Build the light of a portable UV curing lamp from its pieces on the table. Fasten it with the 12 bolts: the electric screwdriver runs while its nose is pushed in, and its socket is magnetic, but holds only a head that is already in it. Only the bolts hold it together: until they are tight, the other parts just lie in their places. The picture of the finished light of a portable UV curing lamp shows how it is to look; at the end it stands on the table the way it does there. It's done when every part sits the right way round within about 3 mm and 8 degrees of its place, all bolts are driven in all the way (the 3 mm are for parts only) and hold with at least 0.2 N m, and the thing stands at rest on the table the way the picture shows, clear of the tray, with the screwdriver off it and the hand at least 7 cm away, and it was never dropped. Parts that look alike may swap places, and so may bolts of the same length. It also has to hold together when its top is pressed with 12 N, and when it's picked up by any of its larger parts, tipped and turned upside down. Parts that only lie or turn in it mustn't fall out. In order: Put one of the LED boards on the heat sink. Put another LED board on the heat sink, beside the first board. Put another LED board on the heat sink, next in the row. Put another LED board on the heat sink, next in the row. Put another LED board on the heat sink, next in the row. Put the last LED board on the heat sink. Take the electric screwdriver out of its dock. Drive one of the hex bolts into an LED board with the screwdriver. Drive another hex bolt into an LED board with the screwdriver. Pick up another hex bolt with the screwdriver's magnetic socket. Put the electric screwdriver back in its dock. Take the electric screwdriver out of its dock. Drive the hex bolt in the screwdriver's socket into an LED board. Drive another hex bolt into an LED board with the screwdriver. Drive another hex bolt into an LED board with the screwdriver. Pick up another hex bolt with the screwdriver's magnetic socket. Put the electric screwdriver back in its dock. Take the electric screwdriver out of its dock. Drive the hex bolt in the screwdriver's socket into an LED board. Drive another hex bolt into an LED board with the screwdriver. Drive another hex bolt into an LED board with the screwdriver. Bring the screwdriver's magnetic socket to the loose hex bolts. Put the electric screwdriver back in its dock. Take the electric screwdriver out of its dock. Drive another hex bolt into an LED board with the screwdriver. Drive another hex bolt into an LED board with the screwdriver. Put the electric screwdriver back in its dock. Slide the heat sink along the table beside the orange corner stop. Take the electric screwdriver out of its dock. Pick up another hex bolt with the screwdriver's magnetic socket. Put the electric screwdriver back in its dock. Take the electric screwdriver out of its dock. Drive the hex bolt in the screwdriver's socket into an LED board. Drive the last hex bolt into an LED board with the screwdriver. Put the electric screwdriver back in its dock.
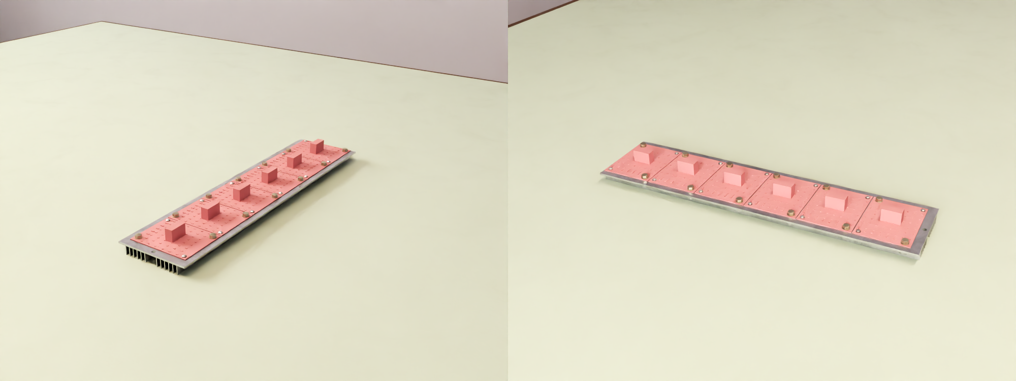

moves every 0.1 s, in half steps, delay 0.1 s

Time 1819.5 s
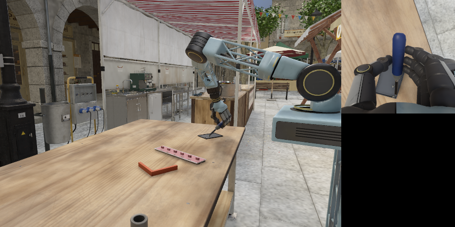C509 R591581643529592526568500426025t500475675i530523678m500523677r470523677e536466527

Ri500486495
hold
hold
hold
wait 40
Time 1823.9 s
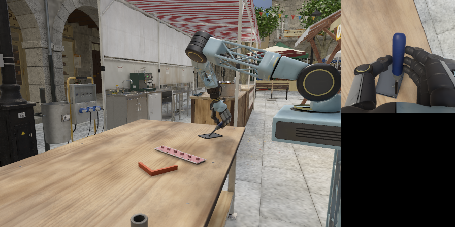C509 R591581643529592526568500426025t500475675i530523678m500523677r470523677e536466527

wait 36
Ri500487496
hold
hold
hold
hold
hold
hold
hold
hold
hold
hold
hold
hold
hold
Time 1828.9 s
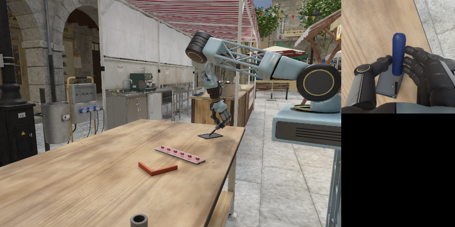C509 R591581643529592526568500426025t500475675i530523678m500523677r470523677e536466527

hold
hold
hold
hold
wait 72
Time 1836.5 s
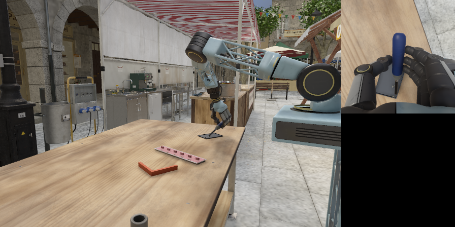C509 R591581643529592526568500426025t500475675i530523678m500523677r470523677e536466527

hold
hold
hold
hold
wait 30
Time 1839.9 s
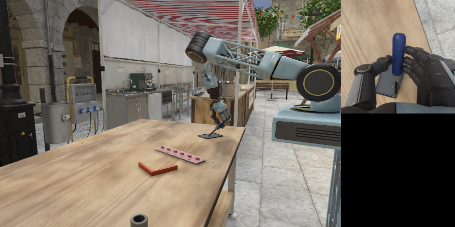C509 R591581643529592526568500426025t500475675i530523678m500523677r470523677e536466527

hold
hold
hold
hold
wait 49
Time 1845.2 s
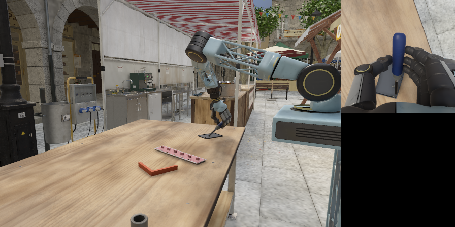C509 R591581643529592526568500426025t500475675i530523678m500523677r470523677e536466527

hold
hold
hold
hold
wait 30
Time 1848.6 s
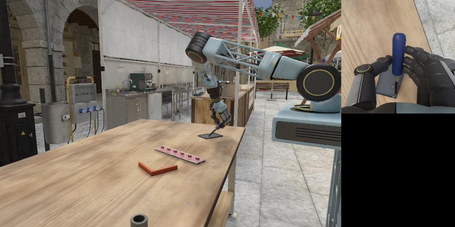C509 R591581643529592526568500426025t500475675i530523678m500523677r470523677e536466527

hold
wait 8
R497494501500498500500
R486486503500492500500
R471474505501484498500
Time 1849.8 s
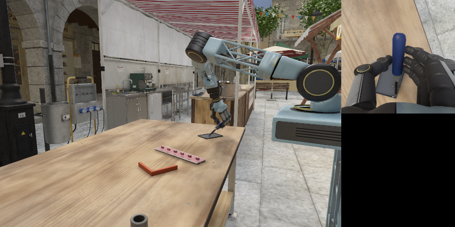C509 R590580643529592527568500427025t500475675i530523678m500523677r470523677e536466527

R450464508502474497500
R431458507504464498500
R419460507504456498500
R413468505506450499500e507448471
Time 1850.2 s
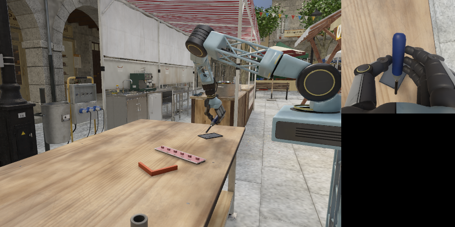C509 R578573645524591534583500444025t500475675i530523678m500523677r470523677e536459522

R406480501506448499500
R408488497506448499500
R413490493506446499500
R418492487506446502500
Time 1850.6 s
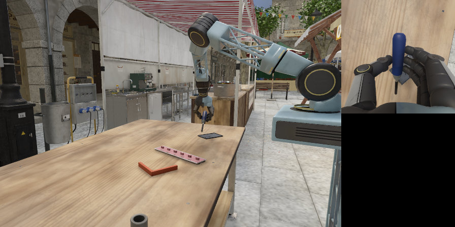C509 R558570645510589544598499480025t500475675i530523678m500523677r470523677e539448517

R418490482506446502500
R418488479506446502500
R419490473505446503500
R423490468505448503500
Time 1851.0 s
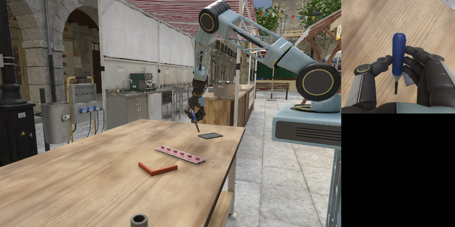C509 R540568642491587549598499520025t500475675i530523678m500523677r470523677e551434520

R433486468504452505500
R440486463502456504500
R449488464502460504500
R453492462501462506500
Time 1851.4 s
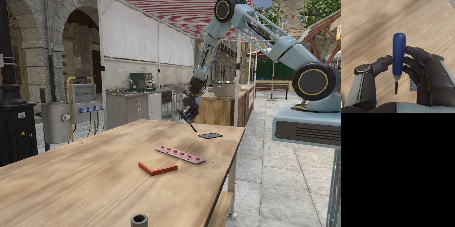C509 R525566634474585546586498552025t500475675i530523678m500523677r470523677e570422530

R457494464499464504500
R459494464499464504500
R455498456501460506500
R459496454501458506500
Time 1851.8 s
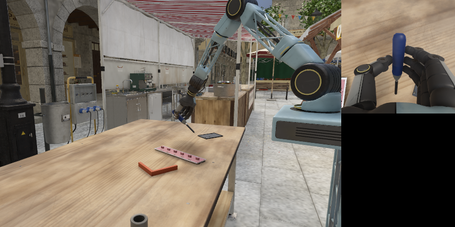C509 R515565626461584538569498573025t500475675i530523678m500523677r470523677e586419539

R459494449501454506500e566510541
R454492439500448507500
R461490436500446507500
R466488439500446507500e539514528
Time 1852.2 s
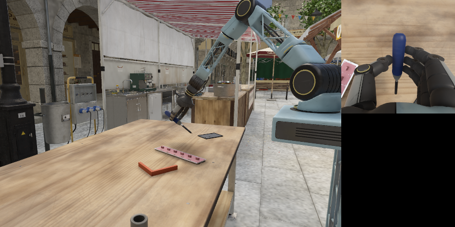C509 R505564614447582524539499592025t500475675i530523678m500523677r470523677e600421548

R469490434499444509500
R476494431497444508500
R485492435497446508500e519518522
R485492435498448511500
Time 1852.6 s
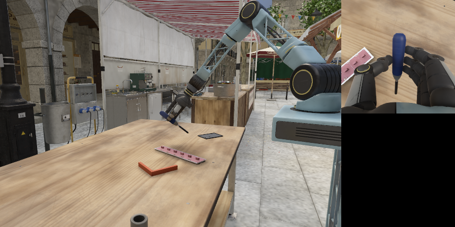C509 R499562599438579501499499600025t500475675i530523678m500523677r470523677e607424553

R492490440495454516500
R499484447491460521500e543534536
R503480452489464524500
R502478456487468527500
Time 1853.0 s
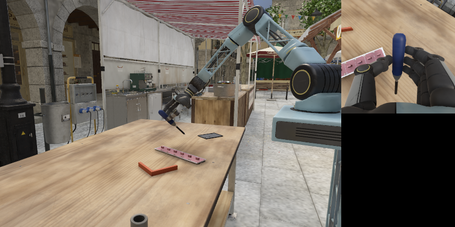C509 R497559587433571477467499595025t500475675i530523678m500523677r470523677e613429559

R503478463485470526500
R505480467485472526500
R504484469484472525500
R505486474482472524500
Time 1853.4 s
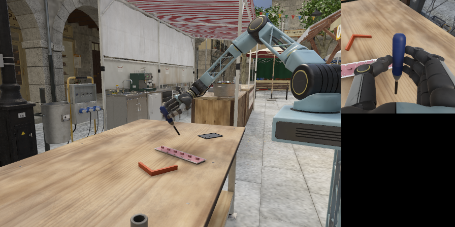C509 R497555578428555457448499585025t500475675i530523678m500523677r470523677e623439567

R502488479480472523500
R499490483479472522500
R499492487480472520500
R498492492480472520500
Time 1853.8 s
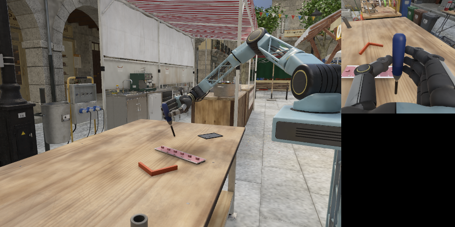C509 R497552574432536436431500573025t500475675i530523678m500523677r470523677e625453575

R494494494479474517500
R491496496477474516500
R489502495478474515500
R486508496478476515500
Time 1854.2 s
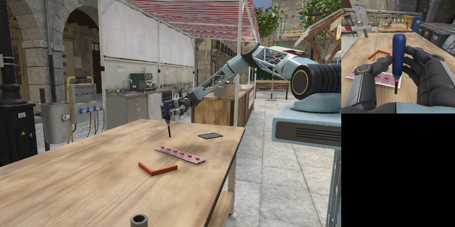C509 R496550572443517419418500558025t500475675i530523678m500523677r470523677e619470581

R483518493482480512500
R479530488486484507500
R482530488489490505500
R486526488492494504500
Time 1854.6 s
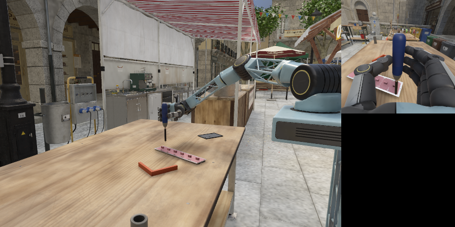C509 R493555570454503411411500546025t500475675i530523678m500523677r470523677e609487583

R493516493496496502500
R493508496497498501500
hold
hold
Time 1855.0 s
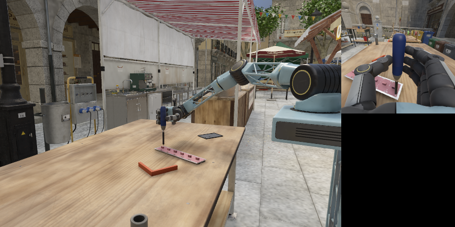C509 R491558569457499410410500543025t500475675i530523678m500523677r470523677e605494583

hold
hold
hold
hold
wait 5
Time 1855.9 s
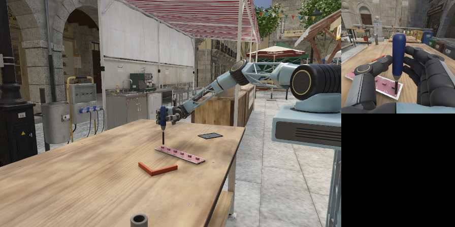C509 R491558569457499410410500543025t500475675i530523678m500523677r470523677e605495583

hold
hold
hold
hold
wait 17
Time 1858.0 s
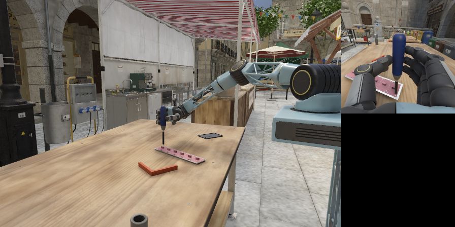C509 R491558569457499410410500543025t500475675i530523678m500523677r470523677e605495583

hold
hold
hold
hold
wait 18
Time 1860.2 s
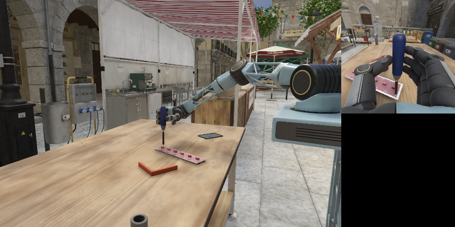C509 R491558569457499410410500543025t500475675i530523678m500523677r470523677e605495583

hold
hold
hold
hold
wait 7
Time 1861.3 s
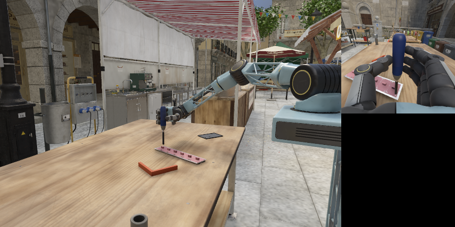C509 R491558569457499410410500543025t500475675i530523678m500523677r470523677e605495583

hold
hold
hold
hold
hold
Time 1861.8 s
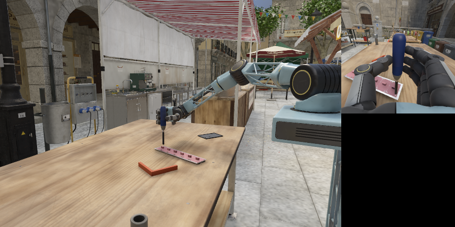C509 R491558569457499410410500543025t500475675i530523678m500523677r470523677e605495583

hold
hold
hold
hold
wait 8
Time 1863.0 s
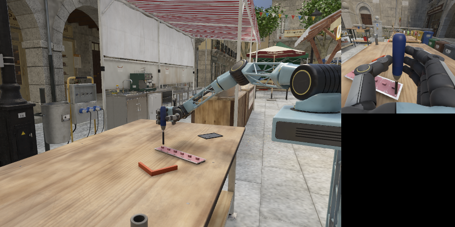C509 R491558569457499410410500543025t500475675i530523678m500523677r470523677e605495583

hold
hold
hold
hold
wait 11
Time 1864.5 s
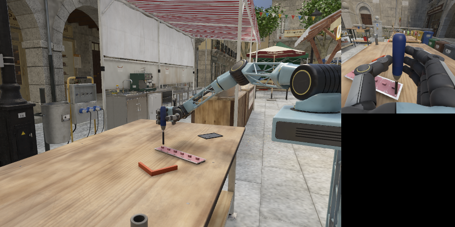C509 R491558569457499410410500543025t500475675i530523678m500523677r470523677e605495583

hold
hold
hold
hold
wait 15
